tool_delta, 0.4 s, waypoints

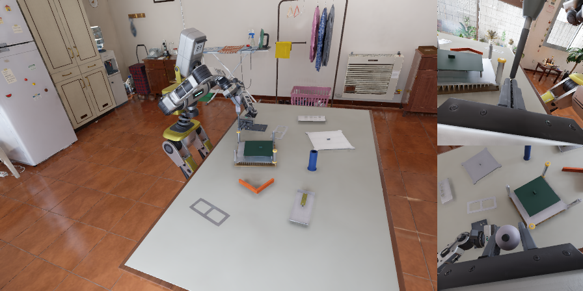R 73 607 1486, 51 82 -25, -44 0 -90, 35. L 69 789 1499, -51 10 -86, -86 -1 51, 2. Base. Camera 873, -5 52 85, 100 9 0

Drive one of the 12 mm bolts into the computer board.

R495500507500500500480 L502500500500500500502 B500500500
